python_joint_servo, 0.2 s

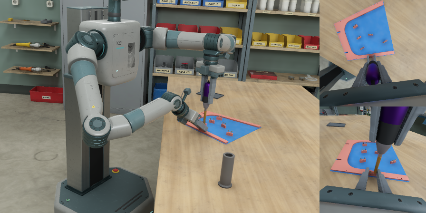R joints 47 33 -63 118 -122 52 0, 551 47 27, 25 75 -61, 95 -31 0, 28. L joints 90 22 -81 105 -88 99 -25, 559 45 162, 0 0 -100, 95 -31 0, 34. Torso joints 608. Base. Camera 1167 -1331 632, -50 80 -33, 84 54 6
right.servo_j([0.816, 0.583, -1.107, 2.055, -2.128, 0.915, -0.004])
right.gripper.move(0.028)
left.servo_j([1.579, 0.387, -1.418, 1.828, -1.531, 1.723, -0.441])
left.gripper.move(0.034)
torso.move(0.608)
base.move(0.000, 0.000, 0.000)

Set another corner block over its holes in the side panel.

right.servo_j([0.807, 0.583, -1.113, 2.045, -2.135, 0.907, -0.014])
right.gripper.move(0.000)
left.servo_j([1.624, 0.383, -1.399, 1.815, -1.482, 1.745, -0.442])
left.gripper.move(0.000)
torso.move(0.615)
